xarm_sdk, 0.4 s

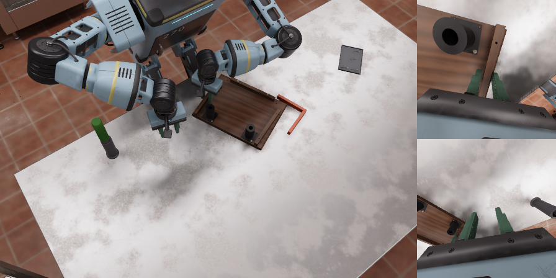R 441 -275 943, -1 0 -100, -25 -97 0, 40. L 305 -32 789, 0 0 -100, -90 -43 0, 24. Base. Camera 995 -508 1961, -39 28 -88, 57 82 1
right.set_servo_cartesian([440.5, -274.9, 942.8, 179.9, 0.6, -14.2])
right.set_gripper_position(306)
left.set_servo_cartesian([304.5, -31.7, 788.5, -179.9, -0.1, -64.8])
left.set_gripper_position(189)
base.move(0.0, 0.0, 0.0)

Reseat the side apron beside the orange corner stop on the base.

right.set_servo_cartesian([440.5, -274.8, 943.0, 179.9, 0.6, -14.2])
left.set_servo_cartesian([304.5, -31.7, 807.1, -179.9, -0.1, -64.7])
left.set_gripper_position(310)
base.move(0.0, 0.2, 0.0)
